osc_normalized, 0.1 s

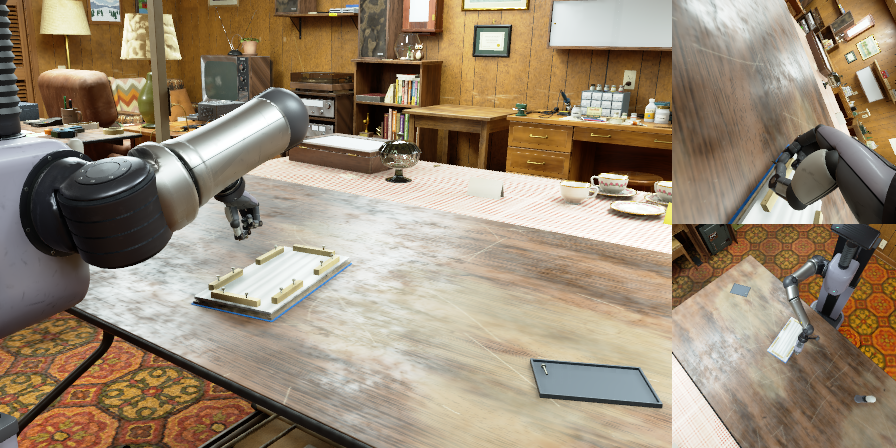R 592 28 53, 1 -16 -99, 99 15 -1, 0, tips 15 33 90, 16 44 92, 5 36 59, -8 34 53. Base. Camera -432 -660 438, 87 41 -27, 43 -90 1

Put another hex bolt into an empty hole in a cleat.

[0.004, -0.043, 0.003, -0.118, -0.017, -0.003, 0.99, 0.000, 0.000, 0.000, 0.000, 0.000, 0.000, 0.000, 0.000, 0.000, 0.000, 0.000, 0.000, 0.000, 0.000, 0.000]
